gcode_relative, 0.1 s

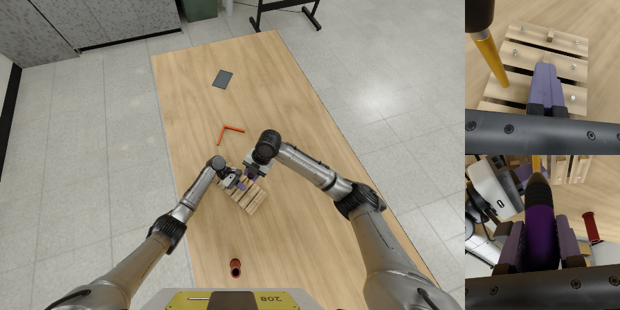R 389 -77 973, -32 23 -92, -56 -83 -1, 31. L 360 -49 823, -53 -73 -43, -81 59 0, 0. Base. Head 0 69. Camera 216 0 1614, 37 0 -93, 0 -100 0

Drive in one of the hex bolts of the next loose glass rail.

T1 G91 G1 X-1.1 Y0.9 Z0.1 A-0.3 B-0.3 C0.0 S0.4
